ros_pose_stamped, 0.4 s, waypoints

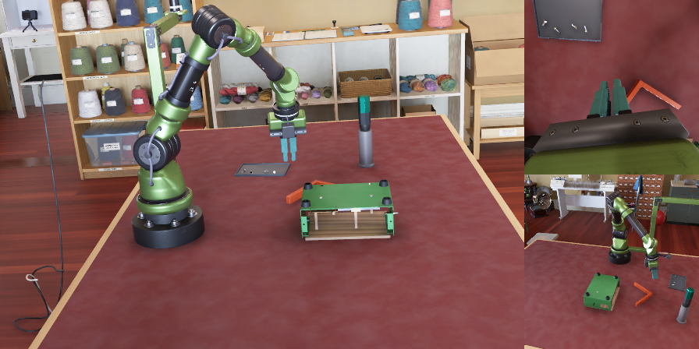R 286 262 94, -2 24 -97, 99 10 0, 11. Camera 380 -1506 680, -9 94 -34, 99 7 -8
pose: {position: {x: 0.2862, y: 0.2618, z: 0.0941}, orientation: {x: -0.666, y: -0.736, z: -0.082, w: 0.088}}
gripper: {position: 0.0106}

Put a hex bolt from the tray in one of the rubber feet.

pose: {position: {x: 0.1738, y: 0.3763, z: 0.0546}, orientation: {x: -0.474, y: -0.867, z: -0.076, w: 0.131}}
